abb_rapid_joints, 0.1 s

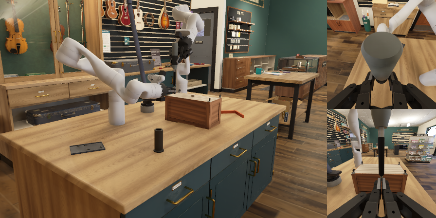R joints -67 71 -61 105 -22 65 122, 417 -254 238, -8 99 -10, 100 8 0, 2. L joints 63 22 27 87 -59 47 -107, 413 -221 390, 11 -75 -65, -99 -14 0, 30. Camera 1226 -1304 464, -62 75 -24, 77 64 1
T_ROB_R: MoveAbsJ [-66.8,70.9,-61.4,105.5,-21.8,65.5,122.2], vmax, fine, tool0;
T_ROB_R: g_MoveTo 2.1;
T_ROB_L: MoveAbsJ [62.9,21.6,26.6,86.5,-59.2,47.2,-107.2], vmax, fine, tool0;
T_ROB_L: g_MoveTo 30.1;

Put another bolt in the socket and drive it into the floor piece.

T_ROB_R: g_MoveTo 1.8;
T_ROB_L: MoveAbsJ [62.6,21.7,26.3,87.2,-59.7,46.6,-106.2], vmax, fine, tool0;
T_ROB_L: g_MoveTo 0.0;
